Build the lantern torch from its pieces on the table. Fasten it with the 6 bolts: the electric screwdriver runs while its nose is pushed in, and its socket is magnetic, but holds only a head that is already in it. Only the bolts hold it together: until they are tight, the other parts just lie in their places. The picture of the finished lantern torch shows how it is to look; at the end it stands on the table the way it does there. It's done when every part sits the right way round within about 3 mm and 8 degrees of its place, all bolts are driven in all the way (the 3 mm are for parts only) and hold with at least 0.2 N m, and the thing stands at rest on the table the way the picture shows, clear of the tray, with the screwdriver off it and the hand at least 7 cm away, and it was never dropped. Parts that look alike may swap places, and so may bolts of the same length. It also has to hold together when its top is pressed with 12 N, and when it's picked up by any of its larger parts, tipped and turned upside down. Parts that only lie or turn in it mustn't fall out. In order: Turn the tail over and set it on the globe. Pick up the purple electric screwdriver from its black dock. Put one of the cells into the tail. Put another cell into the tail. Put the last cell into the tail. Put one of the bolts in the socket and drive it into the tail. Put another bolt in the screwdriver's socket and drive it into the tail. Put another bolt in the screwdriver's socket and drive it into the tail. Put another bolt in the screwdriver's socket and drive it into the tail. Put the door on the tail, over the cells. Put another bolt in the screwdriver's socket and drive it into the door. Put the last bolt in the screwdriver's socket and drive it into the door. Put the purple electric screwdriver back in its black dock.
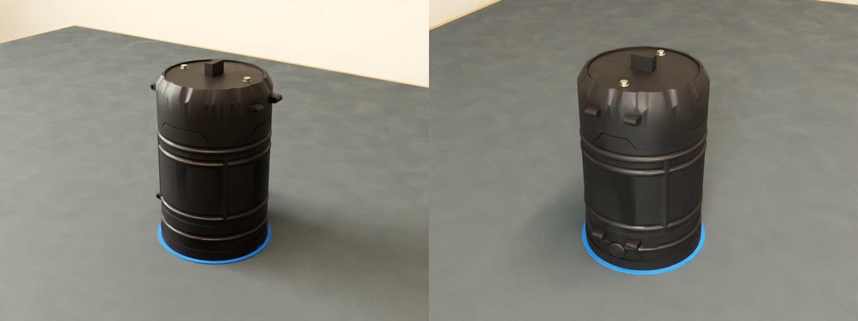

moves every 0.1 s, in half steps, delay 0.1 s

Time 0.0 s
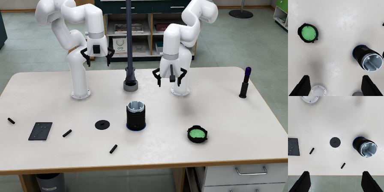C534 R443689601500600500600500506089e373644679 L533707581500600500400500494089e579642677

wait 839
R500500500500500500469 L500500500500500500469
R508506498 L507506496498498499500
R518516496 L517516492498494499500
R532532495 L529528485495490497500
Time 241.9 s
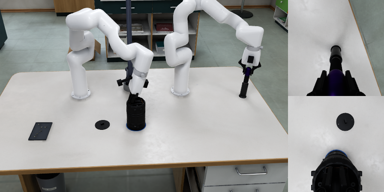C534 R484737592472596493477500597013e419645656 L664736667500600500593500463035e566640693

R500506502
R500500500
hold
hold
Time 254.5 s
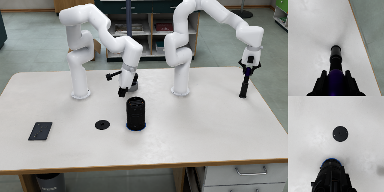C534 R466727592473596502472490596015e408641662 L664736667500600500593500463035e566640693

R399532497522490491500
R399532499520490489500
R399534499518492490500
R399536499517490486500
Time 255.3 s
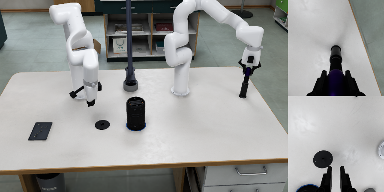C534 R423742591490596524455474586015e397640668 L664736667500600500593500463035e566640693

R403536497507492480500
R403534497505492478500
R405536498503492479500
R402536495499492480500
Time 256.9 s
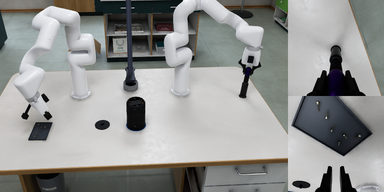C534 R367762589526594523436499577015e394643652 L664736667500600500593500463035e566640693

R492502500
R494502499
hold
R498502500
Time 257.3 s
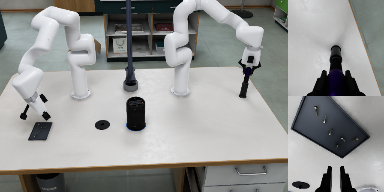C534 R365762589526594522436500577015e394643651 L664736667500600500593500463035e566640693

hold
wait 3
R500500500500500498500
hold
hold
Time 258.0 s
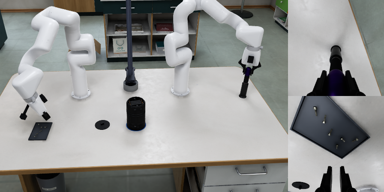C534 R365762589527594522436500577015e393643651 L664736667500600500593500463035e566640693

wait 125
R500502500500500500496
R498514500500504500500
R498526500500506500500
R498536500500508500506e510510471
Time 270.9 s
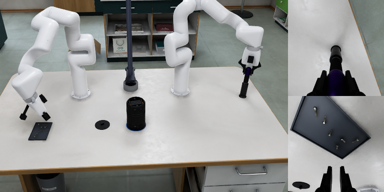C534 R365764589527594521437500578013e394644648 L664736667500600500593500463035e566640693

R500536498500508500500
R499534502500508500500
R498526500
R500522500
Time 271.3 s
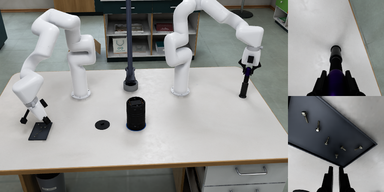C534 R365771589528594520442500581011e395646643 L664736667500600500593500463035e566640693

R502518500
R500514502
R500510500
R500508500
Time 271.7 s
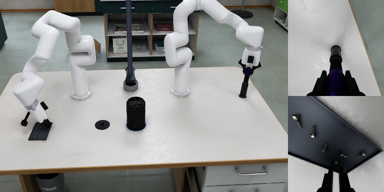C534 R365775589528594520442501581011e395647641 L664736667500600500593500463035e566640693

R500508500
hold
R500504500
R500502500500500500495
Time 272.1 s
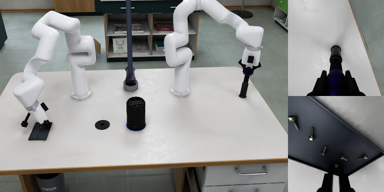C534 R365776589528594520442500581011e395647640 L664736667500600500593500463035e566640693

R500502500500500500494
R500502500500500500495
R500502500500500500494
hold
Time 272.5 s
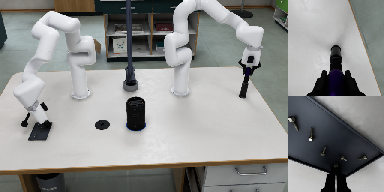C534 R365776589528594520442500581002e395647640 L664736667500600500593500463035e566640693

hold
hold
hold
hold
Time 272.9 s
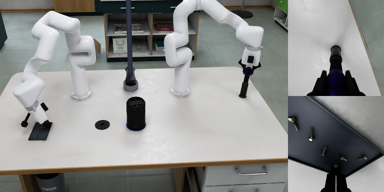C534 R365776589528594520442500581002e395647640 L664736667500600500593500463035e566640693

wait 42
R500492500 L500488500
R500476500 L500474500
R500454500 L502452500
R504436499500496498500 L502432500
R516426498496478491500 L502412500
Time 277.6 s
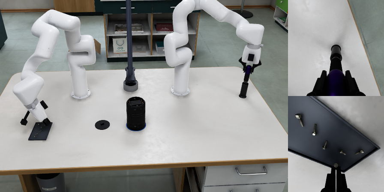C534 R365769589528594519442501581002e394644647 L663730667500600500593500463035e563641696

R531424499494460483500 L502400500
R547434499490446476500 L499390494
R557446497487438472500 L495388487
R563462497487438470500 L483404463
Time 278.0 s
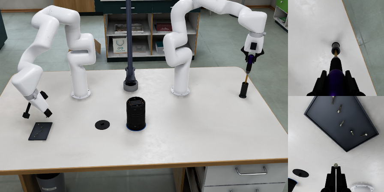C534 R372755589534591523421514560002e393642655 L663709667501600500593499463035e561641698

R565468495484438469500 L469422440502498500500
R567474498482440467500 L455442422502496500500
R571476497479440466500 L445450416501492498500
R571480497478440466500 L437462416501492498500
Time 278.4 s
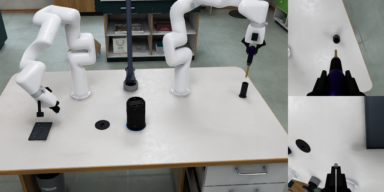C534 R386748588542586529409539517002e394641656 L656694654501600501594499465035e559642699

R569484498477442464500 L431468418501492498500
R569486498477446464500 L428472423501492498500
R571486497475446463500 L424476424500492498500
R572486499473446463500 L422482430500490498500
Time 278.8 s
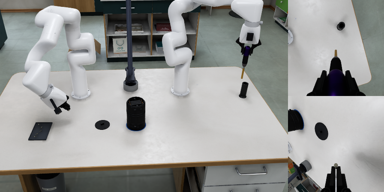C534 R401745588550580534424559472002e396642655 L641688637504600502596497471035e557642701

R570486502472446461500 L416482432500490498500
R570488502470448462500 L412484435500492498500
R568490502470452460500 L414484440500492498500
R571490504468454460500 L412486443500492498500
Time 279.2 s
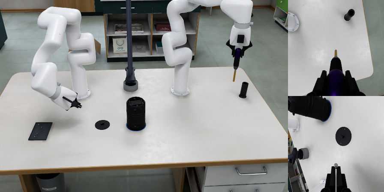C534 R416742588557573539461565435002e397642653 L624684623505600502597495478035e554643702

R571488506467454458500 L409488446498492499500
R570488508466456459500 L408490450498492500500
R568488510466458459500 L404490451498494500500
R569490514465458457500 L402492453498492499500
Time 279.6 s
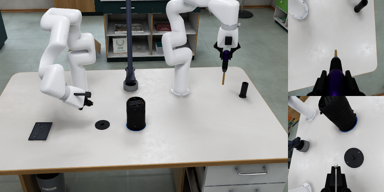C534 R431740589564564542505551414002e399643652 L604682611506600502599494484035e553643702

R570490516463458457500 L401490458498492499500
R566490519463462457500 L400494462498492500500
R569488523461464458500 L395494465496494501500e489500496
R562490526469474466500 L394496470498494500500
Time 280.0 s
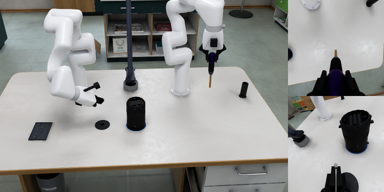C534 R446737593569555546543520412002e401643652 L583681602507600500599493490035e552643702

R558490529478482476500 L395496472498492500500
R547492526489490486500 L395498476498492500500
R539494524 L392496478496494501500
R527496518500500498500 L391496483497494503500
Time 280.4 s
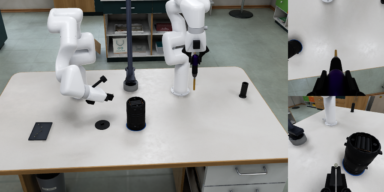C534 R457735598572551548555500417002e401642655 L560681597507600499600493495035e551643700

R522496515 L394500486499494502500
R517496510 L393498491499492502500
R514498509 L391500493499494502500
R510498508 L392500497499494502500
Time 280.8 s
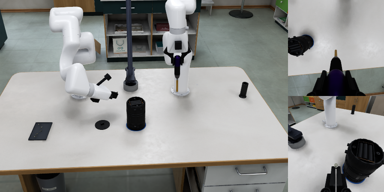C534 R462735601572551547555500417002e401641657 L537680594506600498600494501035e551642696

R508498506 L389500502499494502500
R507498504 L393498507499494502500
L391500510501494504500
R502500501 L394500513501494504500
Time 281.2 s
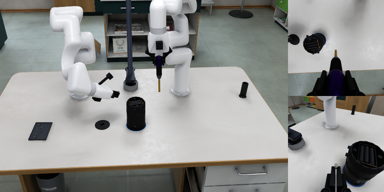C534 R464734603572551548555500417002e401641658 L514681595504600498600496505035e551641691

L391500516501494504500
L394500519501494504500
L396500521501494504500
L405500523500496502500
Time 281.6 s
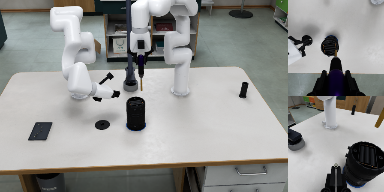C534 R464734603572551547555500417002e401641658 L492681598502600499600498510035e552640680

L419500521500496502500
L438500517500496502500
L452500514
L462498513502498501500
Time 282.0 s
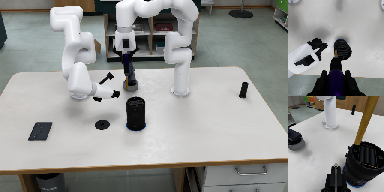C534 R464734603572551547555500417002e401641658 L476681602501600499599499513035e553641670

L470500511
L479498505
L481498507e502504481
L488498503
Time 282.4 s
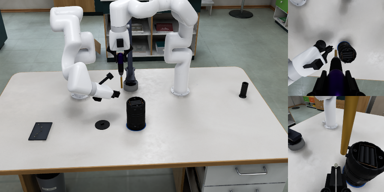C534 R464734603572551547555500417002e401641658 L470682604501600500599499513035e552642665

L493500504
L492500502
L493498504500498500500
hold
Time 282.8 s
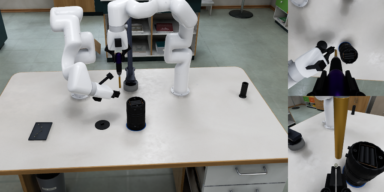C534 R464734603572551547555500417002e401641658 L468682605501600500599499514035e552643663

hold
hold
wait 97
L498502500
L496512501
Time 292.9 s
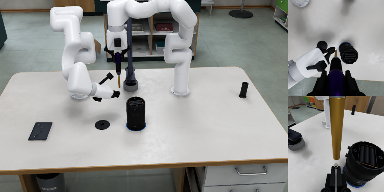C534 R464734603572551547555500417002e401641658 L467682605501600500599499514035e552643663

L496518501
L500516498
L501510498
R500498500 L500510500
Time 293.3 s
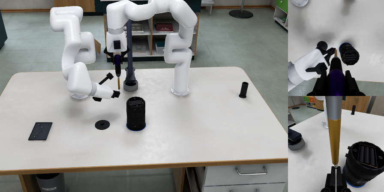C534 R464734603572551547555500417002e401641658 L467685605501600500599499514035e552643664

L500506500
L500504500
L500502500500488500500
L500502502500462500500
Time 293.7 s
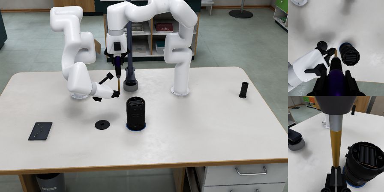C534 R464734603572551547555500417002e401641658 L467687605501600500599499515035e552642664

L500500500500436500500
L498500500500420500500
L498500500500412500500
L498500500500406500500
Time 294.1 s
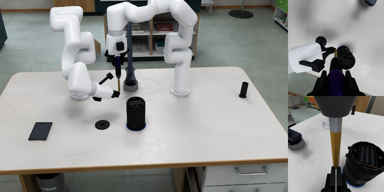C534 R464734603572551547555500417002e401641658 L467687605501600500574499567035e552642665

L498498500498406500500
L500498500500404502500
L500500500500412502500
L498500500500422500500
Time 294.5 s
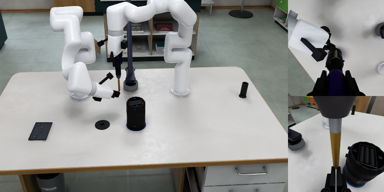C534 R464734603572551547555500417002e401641658 L467687605500600500522499597035e551642666

L497498503500444500500
L498498500500470502500
L500498500500492502500
hold
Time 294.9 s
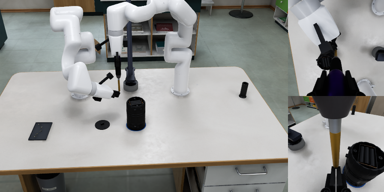C534 R464734603572551548555500417002e401641658 L467687605501600500489500599035e551642667

hold
hold
hold
Le496500507
hold
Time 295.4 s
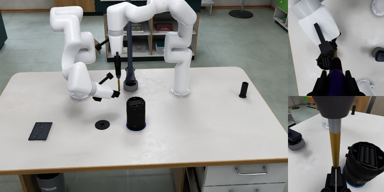C534 R464734603572551548555500417002e401641658 L467687605501600500489500599035e551642667

hold
hold
hold
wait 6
L500498500500516502500
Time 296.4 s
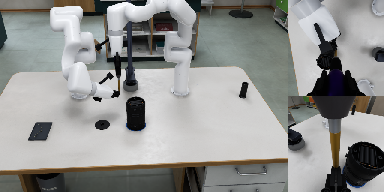C534 R464734603572551548555500417002e401641658 L467687605501600500489500599035e550642668

L500498500502544501500
L500498500502568501500
L498498500500584500500
L500500502500590500500
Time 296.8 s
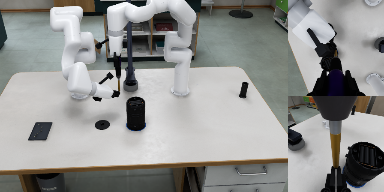C534 R464734603572551547555500417002e401641658 L467687605501600500534500594035e551642667

L500500500500594502500
L502502500502594501500
L500502500500594500500
L500502500500588500500
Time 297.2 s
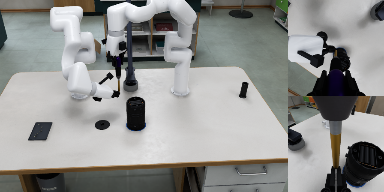C534 R464734603572551547555500417002e401641658 L467688605500600500582500558035e551642668

L502500500500576500500
L501500498502552500500
L500500500500522500500
L500500500500504500500
